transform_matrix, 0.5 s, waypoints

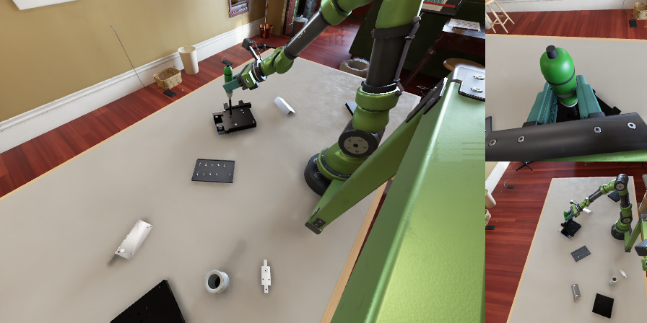R 477 -5 177, 80 27 -53, 33 -94 1, 31. Camera 28 444 537, 38 -45 -81, -76 -65 0
matrix: 0.500 0.331 0.800 0.477 0.187 -0.944 0.274 -0.005 0.846 0.013 -0.533 0.177; gripper: 0.031

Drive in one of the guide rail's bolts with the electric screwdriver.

matrix: 0.499 0.330 0.801 0.476 0.186 -0.944 0.273 -0.004 0.846 0.013 -0.532 0.181; gripper: 0.000
